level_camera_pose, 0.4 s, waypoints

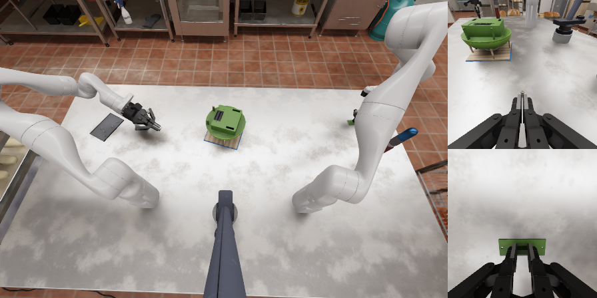R 690 777 555, 0 100 0, 100 0 8, 17. L -320 730 480, 80 51 -32, -36 -2 -93, 2. Camera 805, 0 90 44, 100 0 0
R672694389500600500600500508017 L420683370580551468464498407002

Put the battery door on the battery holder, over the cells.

R672694389500600500600500508010 L441684368589528464463499407000
